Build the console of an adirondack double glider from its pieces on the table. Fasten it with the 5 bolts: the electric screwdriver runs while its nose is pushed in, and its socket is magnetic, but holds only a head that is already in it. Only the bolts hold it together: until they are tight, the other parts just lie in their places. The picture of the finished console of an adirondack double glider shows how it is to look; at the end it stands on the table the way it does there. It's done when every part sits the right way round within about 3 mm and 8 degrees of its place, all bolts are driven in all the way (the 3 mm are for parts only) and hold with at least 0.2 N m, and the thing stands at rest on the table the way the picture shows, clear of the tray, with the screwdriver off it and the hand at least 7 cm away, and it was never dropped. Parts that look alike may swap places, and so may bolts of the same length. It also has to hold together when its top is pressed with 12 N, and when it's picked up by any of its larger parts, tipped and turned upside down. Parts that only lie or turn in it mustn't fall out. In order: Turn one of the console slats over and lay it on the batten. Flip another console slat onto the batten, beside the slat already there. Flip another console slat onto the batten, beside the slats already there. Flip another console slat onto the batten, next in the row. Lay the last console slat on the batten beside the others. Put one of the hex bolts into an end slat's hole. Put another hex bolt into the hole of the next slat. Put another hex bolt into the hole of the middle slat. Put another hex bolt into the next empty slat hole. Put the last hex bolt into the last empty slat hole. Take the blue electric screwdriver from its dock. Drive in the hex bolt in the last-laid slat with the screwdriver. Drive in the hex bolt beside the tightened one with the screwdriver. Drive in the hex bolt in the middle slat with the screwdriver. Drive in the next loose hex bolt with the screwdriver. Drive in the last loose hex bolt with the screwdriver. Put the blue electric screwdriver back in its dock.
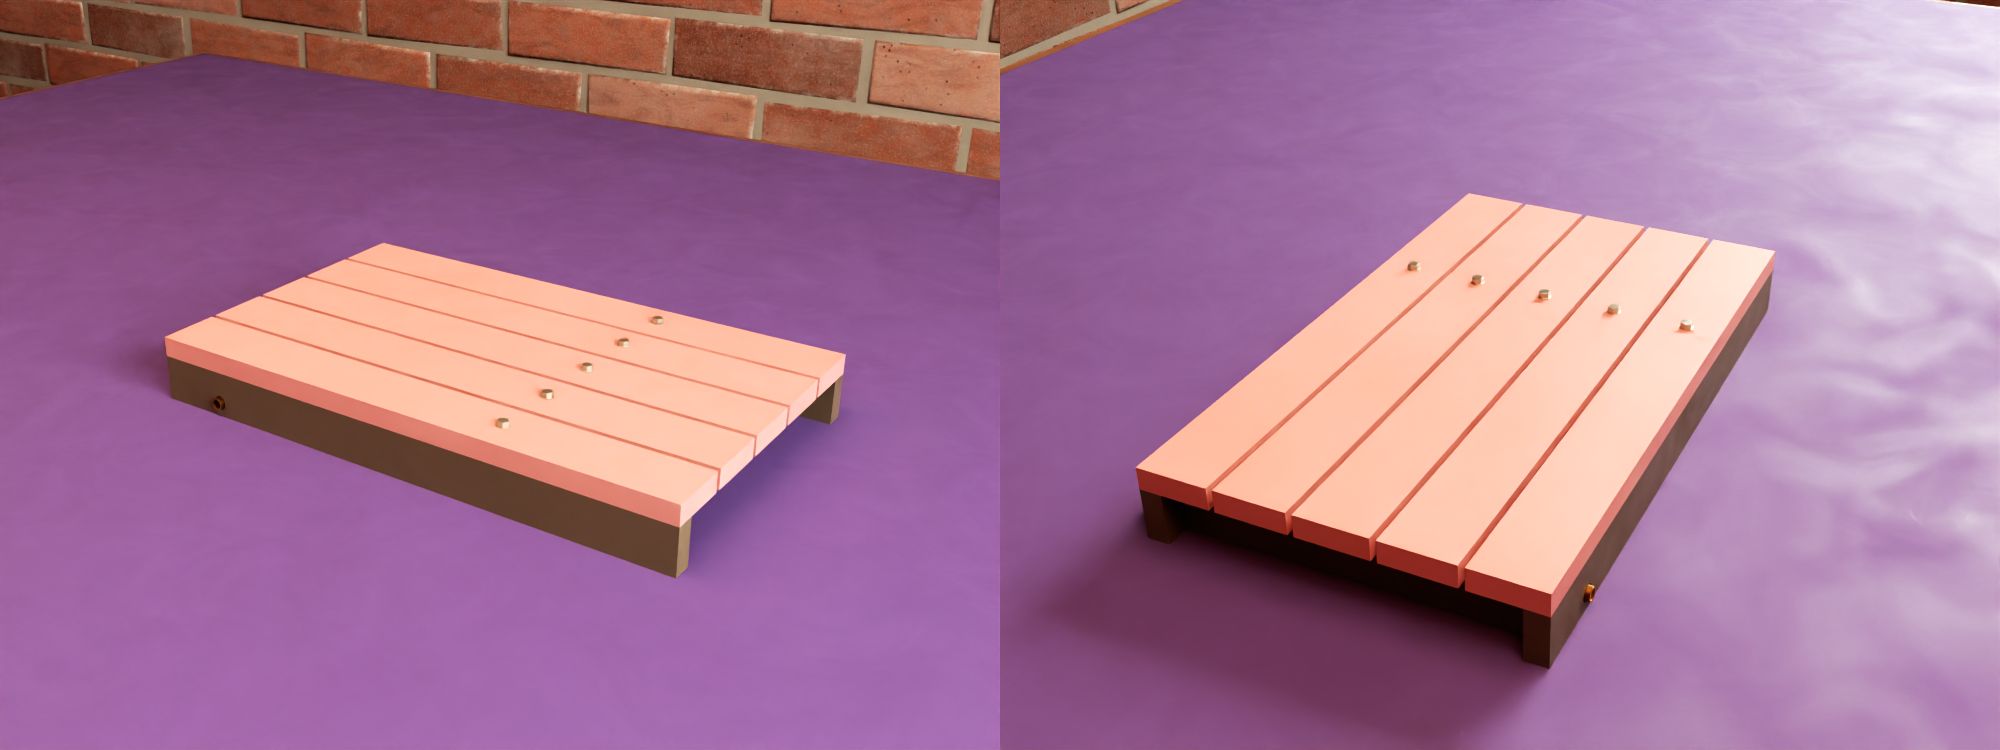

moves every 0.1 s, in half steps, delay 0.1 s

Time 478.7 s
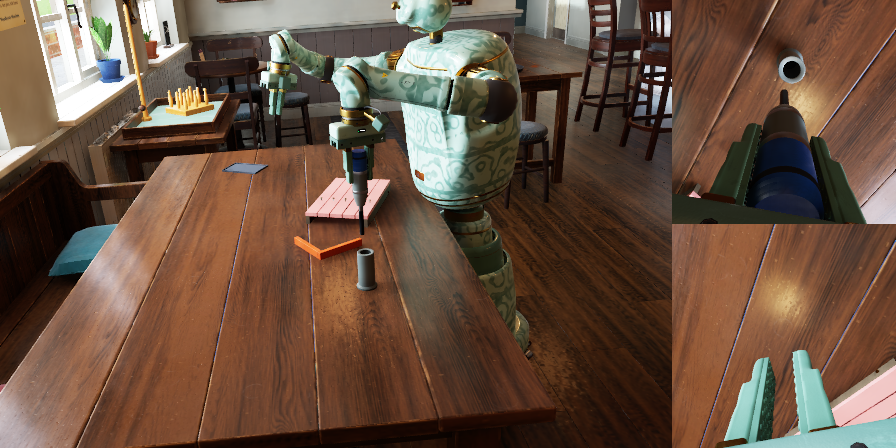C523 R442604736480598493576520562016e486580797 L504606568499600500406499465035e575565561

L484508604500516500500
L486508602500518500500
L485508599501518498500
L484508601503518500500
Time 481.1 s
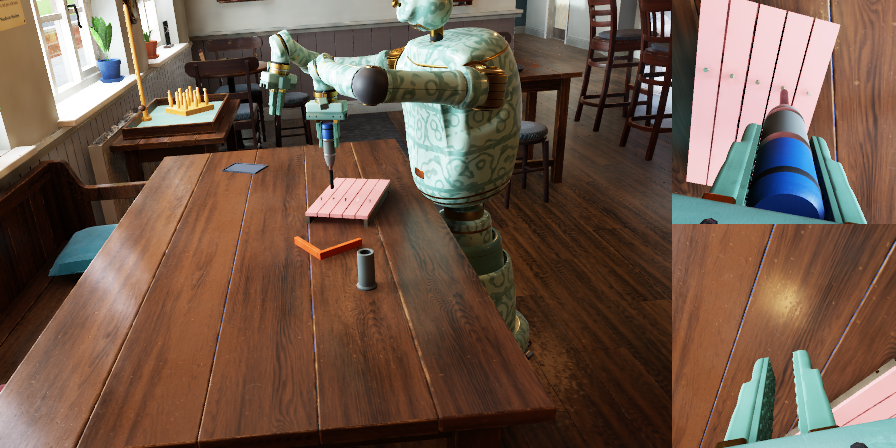C523 R442604736480598493576519562016e486580797 L486617677500600500404500529035e516563611

hold
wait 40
L500498500
L489506504
L480512507
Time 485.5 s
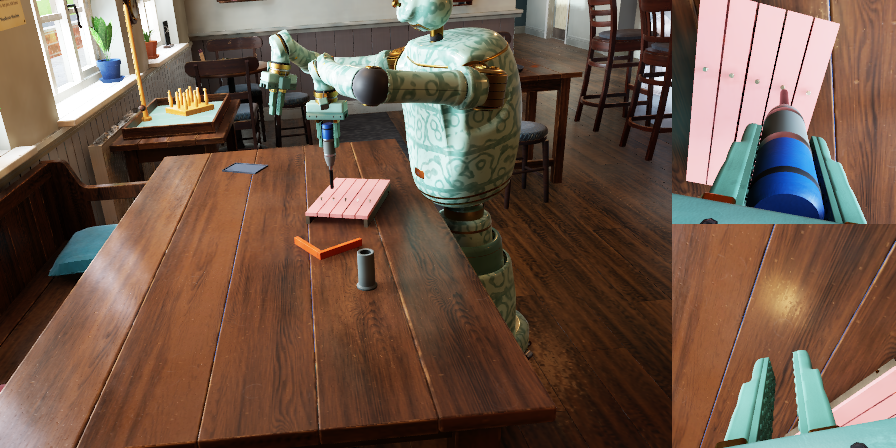C523 R442604736480598493576520562016e486580797 L486617677500600500404500529035e516563611

L473516509
L473518509
L474516508
L477512508
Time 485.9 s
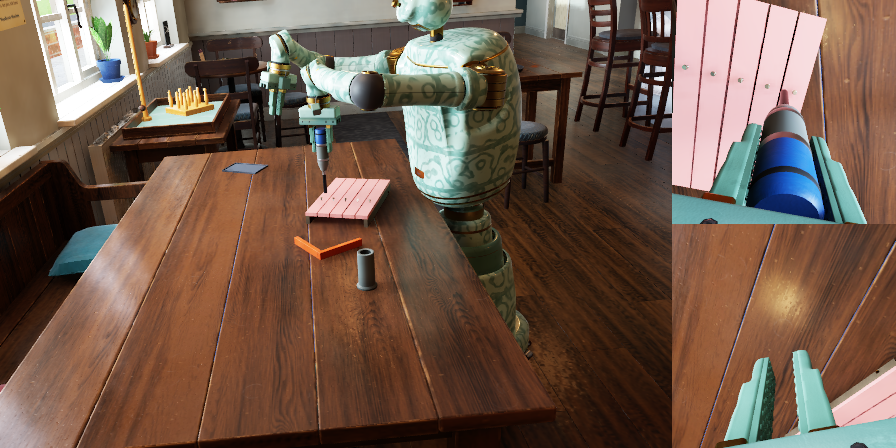C523 R442604736480598493576519562016e486580797 L480622679500600500404500529035e514567614

L486506505
hold
L502498501
hold
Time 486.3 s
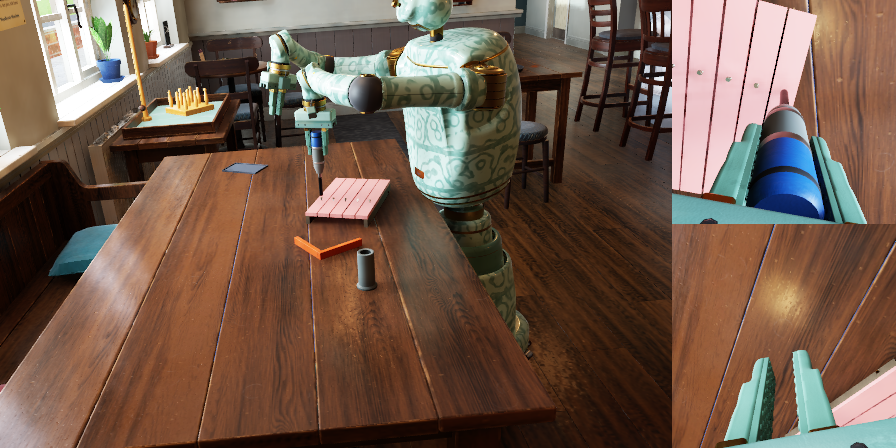C523 R442604736480598493576520562016e486580797 L477623680500600500404500529035e513569617

hold
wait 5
L502502501
L502506501
L503508500
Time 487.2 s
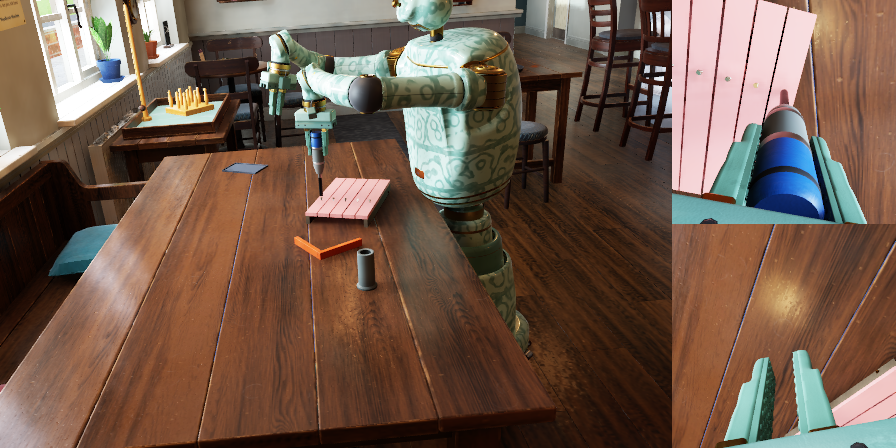C523 R442604736480598493576519562016e486580797 L477624680500600500404500529035e513569617

L503506500
L503506500
L500508500
L500506500
